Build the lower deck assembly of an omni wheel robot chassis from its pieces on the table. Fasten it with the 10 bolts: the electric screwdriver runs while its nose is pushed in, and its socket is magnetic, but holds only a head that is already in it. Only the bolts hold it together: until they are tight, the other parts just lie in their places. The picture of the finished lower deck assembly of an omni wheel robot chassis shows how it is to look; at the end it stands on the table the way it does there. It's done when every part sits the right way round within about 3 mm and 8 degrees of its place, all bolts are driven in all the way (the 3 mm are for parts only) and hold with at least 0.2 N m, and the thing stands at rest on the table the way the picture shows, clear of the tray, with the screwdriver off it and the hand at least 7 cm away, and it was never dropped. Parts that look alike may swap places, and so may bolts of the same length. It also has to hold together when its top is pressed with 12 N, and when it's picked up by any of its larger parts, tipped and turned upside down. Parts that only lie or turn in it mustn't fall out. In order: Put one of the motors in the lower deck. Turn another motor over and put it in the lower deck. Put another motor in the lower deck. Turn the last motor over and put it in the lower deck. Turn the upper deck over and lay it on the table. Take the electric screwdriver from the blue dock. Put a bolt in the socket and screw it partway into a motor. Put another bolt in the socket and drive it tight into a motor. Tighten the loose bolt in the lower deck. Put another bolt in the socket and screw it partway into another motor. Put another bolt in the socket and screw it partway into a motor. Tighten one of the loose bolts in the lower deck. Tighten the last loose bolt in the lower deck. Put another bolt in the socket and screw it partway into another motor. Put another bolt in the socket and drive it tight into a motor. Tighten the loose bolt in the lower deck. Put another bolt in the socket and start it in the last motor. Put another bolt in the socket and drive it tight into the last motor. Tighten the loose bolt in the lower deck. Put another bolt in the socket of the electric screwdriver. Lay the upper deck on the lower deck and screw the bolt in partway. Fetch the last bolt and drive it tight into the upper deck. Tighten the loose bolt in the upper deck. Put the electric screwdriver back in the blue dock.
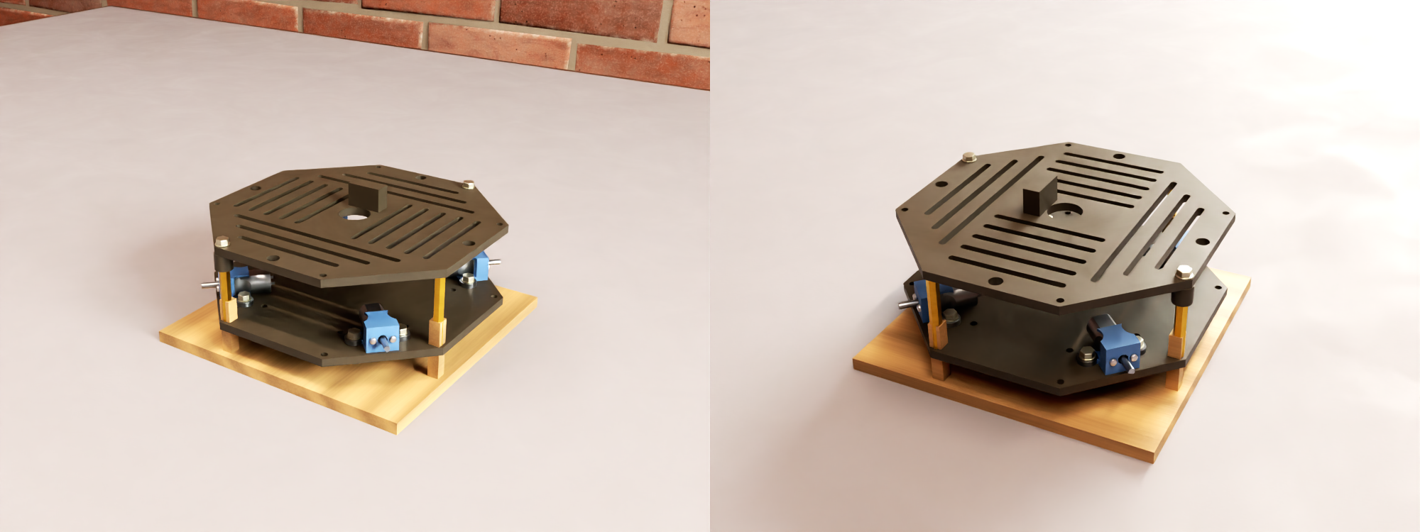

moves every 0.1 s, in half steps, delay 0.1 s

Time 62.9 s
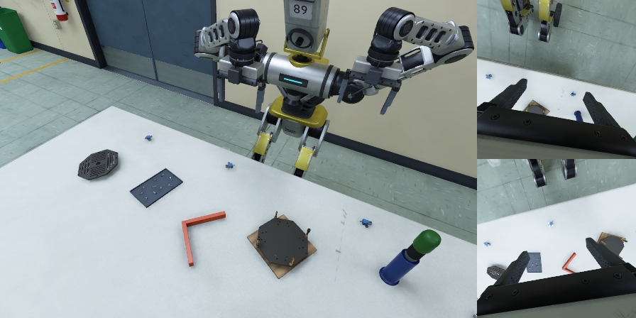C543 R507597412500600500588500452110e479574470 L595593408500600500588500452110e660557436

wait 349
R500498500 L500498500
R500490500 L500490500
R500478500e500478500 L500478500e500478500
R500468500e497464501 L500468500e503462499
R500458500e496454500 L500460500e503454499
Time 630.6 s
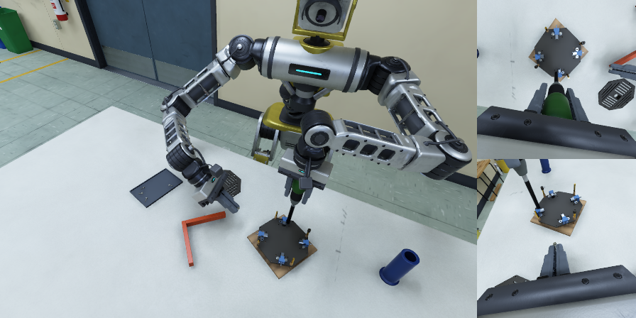C543 R510649355571564471464498407002e454620440 L545628351499600499413500549036e616587350

R592498452490502473500
R590508456492502474500
R581522462493502480500
R567528470495502485500
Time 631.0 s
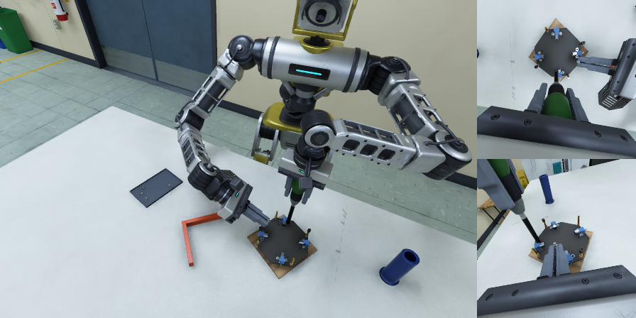C543 R530649344583545467463499407002e466628432 L545628351499600499413500549036e616587350

R540524484498500492500
R516518493499500497500
R507516497
R507514500
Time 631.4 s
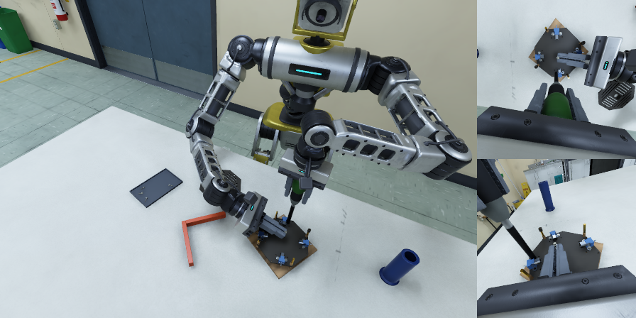C543 R540654340586538465462500407002e474632428 L545628351499600499413500549036e616587350

R505514499
R504512498
R504508498
hold
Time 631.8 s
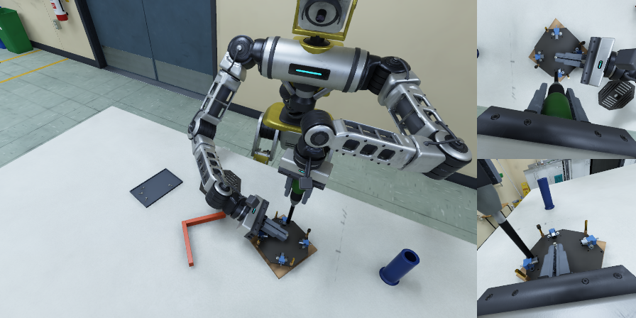C543 R542656339586538465462500407002e476633428 L545628351499600499413500549036e616587350

hold
hold
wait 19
R500508500
R499512502 L501498498
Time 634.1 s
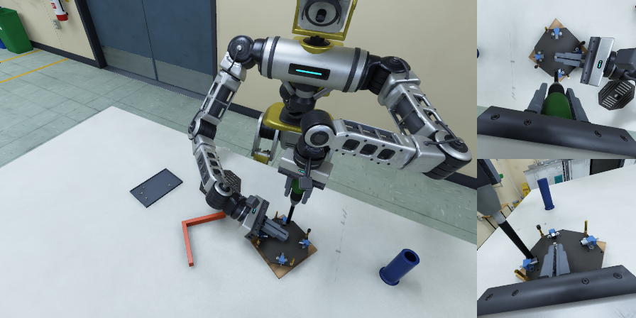C543 R542656339586538465462500407002e476633428 L545628351499600499413500549036e616587350

R499514502 L501494498
L501490498
L501482498
L504470498501500503500
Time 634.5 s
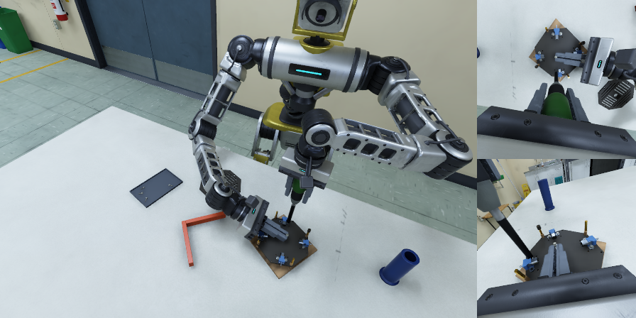C543 R542656339586537465462499407002e476634428 L545627351499600499413500549036e616587350

L508464491502500508500
R499512502 L514466473507500516500
R500510500 L517476456510500522500
R500508500 L519490441511500525500
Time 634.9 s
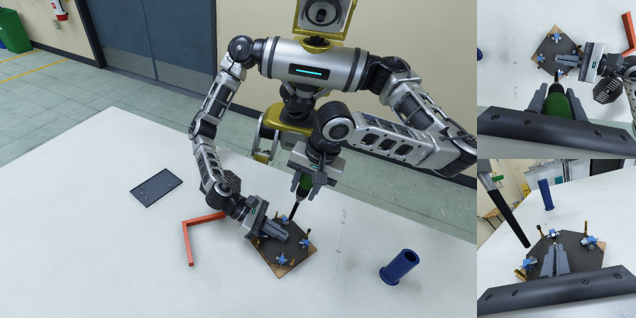C543 R542656339586537465462500407002e476634428 L547620347490599502413490549036e620585350

R500506500 L515500439509500524500
L510506452506500517500
L506506471504500509500
L503504488
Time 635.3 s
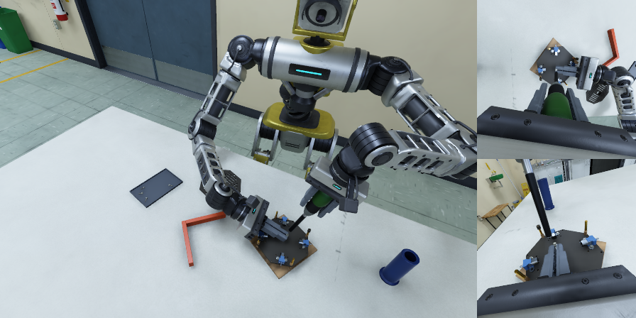C543 R542656339586538465462500407002e476633428 L550620336475597508416474548036e630588351

L499500497499500502500
hold
hold
Re490494497
